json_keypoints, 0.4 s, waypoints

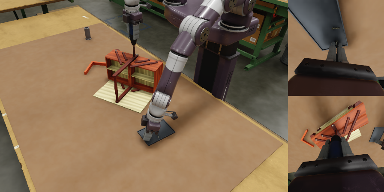R 353 -164 302, 0 0 -100, -8 100 0, 34. L 547 209 21, 20 -14 -97, 56 83 0, 8. Base. Camera 944 729 802, -45 -62 -64, -80 59 0
{"right": {"points": [353.2, -164.3, 422.2, 354.9, -191.4, 302.2, 350.8, -137.4, 302.2]}, "left": {"points": [523.1, 225.9, 137.2, 555.1, 221.1, 20.8, 539.2, 197.7, 20.9]}, "base": [0.0, 0.0, 0.000]}

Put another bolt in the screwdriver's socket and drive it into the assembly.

{"right": {"points": [353.1, -165.1, 418.8, 353.1, -175.1, 298.8, 351.6, -155.2, 298.8]}, "left": {"points": [524.3, 225.0, 136.6, 554.0, 221.0, 19.6, 538.6, 198.5, 19.7]}, "base": [0.1, 0.0, 0.000]}
